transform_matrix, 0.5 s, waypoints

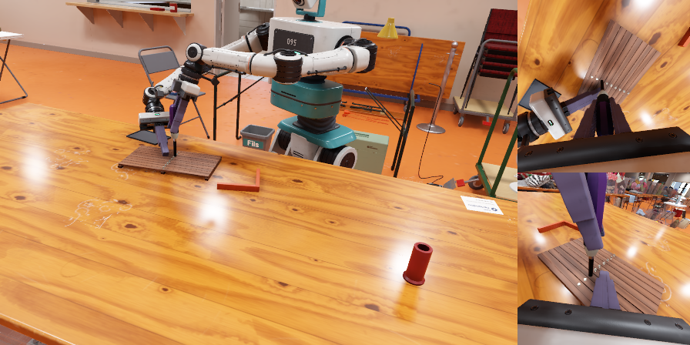R 610 -109 32, 23 82 -53, 96 -27 1, 0. L 588 -90 125, 33 -9 -94, 25 97 0, 27. Base. Camera 1171 1006 570, -60 -67 -44, -76 64 7
right matrix: 0.136 0.964 0.229 0.610 0.509 -0.266 0.818 -0.109 0.850 0.006 -0.527 0.032; gripper: 0.000
left matrix: -0.908 0.254 0.333 0.588 0.238 0.967 -0.087 -0.090 -0.345 0.000 -0.939 0.125; gripper: 0.027
base: 0.000 0.000 0.000

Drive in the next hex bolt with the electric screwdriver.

right matrix: 0.139 0.964 0.225 0.610 0.513 -0.265 0.816 -0.109 0.847 0.002 -0.532 0.029
left matrix: -0.909 0.257 0.329 0.588 0.241 0.966 -0.089 -0.089 -0.341 -0.002 -0.940 0.131; gripper: 0.000
